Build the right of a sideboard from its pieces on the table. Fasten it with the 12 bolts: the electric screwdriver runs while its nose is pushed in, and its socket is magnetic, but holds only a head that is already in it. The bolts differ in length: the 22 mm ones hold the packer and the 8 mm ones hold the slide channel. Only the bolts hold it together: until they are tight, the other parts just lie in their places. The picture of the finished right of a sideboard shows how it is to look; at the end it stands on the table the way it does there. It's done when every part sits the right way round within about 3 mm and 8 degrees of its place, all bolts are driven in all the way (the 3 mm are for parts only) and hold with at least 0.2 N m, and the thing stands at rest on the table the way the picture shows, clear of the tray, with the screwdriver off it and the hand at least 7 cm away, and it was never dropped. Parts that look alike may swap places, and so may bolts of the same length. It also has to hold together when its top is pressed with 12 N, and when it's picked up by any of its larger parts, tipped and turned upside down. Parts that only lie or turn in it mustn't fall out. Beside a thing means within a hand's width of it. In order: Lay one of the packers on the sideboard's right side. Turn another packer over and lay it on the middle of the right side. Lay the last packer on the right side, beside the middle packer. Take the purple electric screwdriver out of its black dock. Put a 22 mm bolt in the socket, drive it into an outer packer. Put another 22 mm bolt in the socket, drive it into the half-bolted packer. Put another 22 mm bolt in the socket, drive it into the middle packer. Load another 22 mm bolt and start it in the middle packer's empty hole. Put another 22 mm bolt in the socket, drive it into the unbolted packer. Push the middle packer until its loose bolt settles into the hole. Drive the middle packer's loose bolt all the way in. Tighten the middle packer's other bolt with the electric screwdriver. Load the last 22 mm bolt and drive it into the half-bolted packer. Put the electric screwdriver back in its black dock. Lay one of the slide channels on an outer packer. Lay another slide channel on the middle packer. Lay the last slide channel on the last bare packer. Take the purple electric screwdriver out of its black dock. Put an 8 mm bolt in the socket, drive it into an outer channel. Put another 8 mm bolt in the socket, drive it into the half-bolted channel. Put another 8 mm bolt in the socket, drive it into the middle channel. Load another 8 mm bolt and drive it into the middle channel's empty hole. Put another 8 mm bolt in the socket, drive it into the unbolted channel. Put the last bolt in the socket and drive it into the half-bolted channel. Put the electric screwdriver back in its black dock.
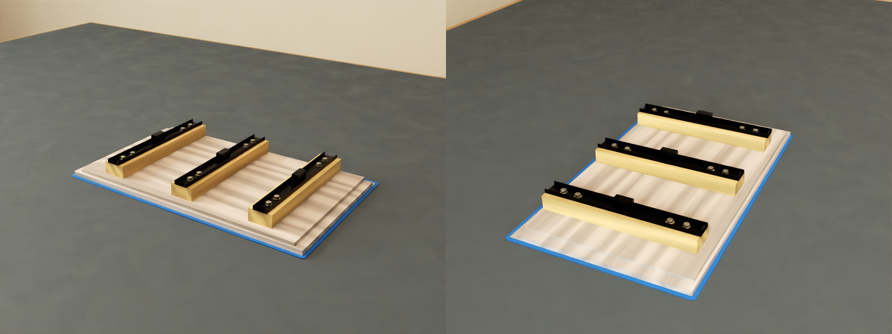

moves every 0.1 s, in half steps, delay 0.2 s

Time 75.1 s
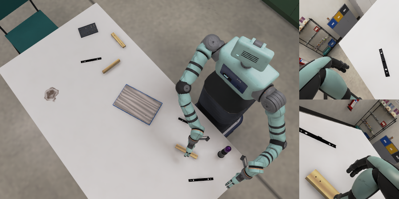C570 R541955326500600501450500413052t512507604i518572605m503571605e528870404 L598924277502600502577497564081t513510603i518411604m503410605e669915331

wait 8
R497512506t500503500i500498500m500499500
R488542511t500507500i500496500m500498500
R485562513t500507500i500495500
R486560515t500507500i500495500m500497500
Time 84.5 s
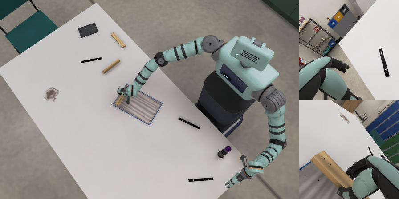C570 R426961428500600501414500550024t513521604i517557605m503557605e497877454 L598924278502600502577497564081t513510603i518411604m503410605e669915331

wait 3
Rt500506499
hold
hold
Rt500507499
Ri500496499m500498500
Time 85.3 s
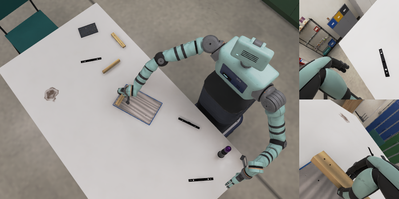C570 R426961428500600501414500550024t513520604i517557605m503557605e497877454 L598924278502600502577497564081t513510603i518411604m503410605e669915331

hold
hold
hold
hold
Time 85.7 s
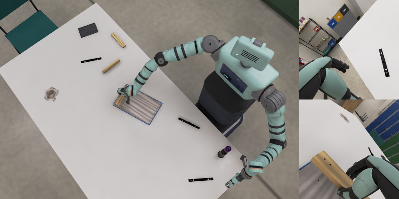C570 R426961428500600501414500550024t512520604i517557605m503557605e497877454 L598924278502600502577497564081t513510603i518411604m503410605e669915331

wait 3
R506502503498500501500
R515516503499500503500e499500498
R521526504499500503500
R518526504
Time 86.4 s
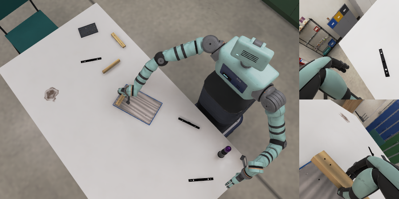C570 R428963428499600500414499550024t512521604i517557605m503557605e497876454 L598924278502600502577497564081t513510603i518411604m503410605e669915331

R514522504498500501500
R508520502
R504514502
R503504501
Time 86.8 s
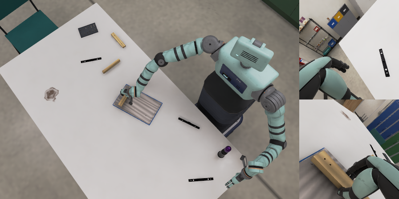C570 R430969428499600499413499550024t512521604i517557605m503557605e498880454 L598924278502600502577498564081t513510603i518411604m503410605e669915331

hold
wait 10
Rm500497499
hold
hold
